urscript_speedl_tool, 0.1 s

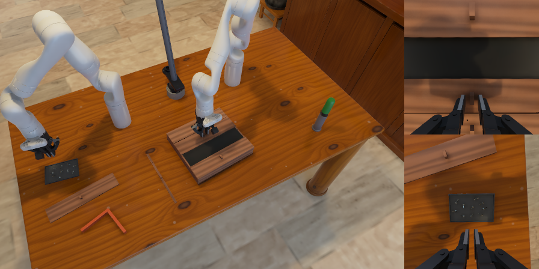R -645 1070 662, 0 100 0, -95 0 -30, 8. L 16 1113 806, 0 100 0, -84 0 -54, 22. Camera 1966, 0 82 58, 100 -1 0

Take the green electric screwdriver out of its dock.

speedl(in_tool([0.000, 0.000, 0.000, 0.00, 0.00, 0.00]), a=5) # right
rq_move(228) # right
speedl(in_tool([-0.002, -0.001, -0.113, 0.00, 0.00, 0.00]), a=5) # left
rq_move(189) # left
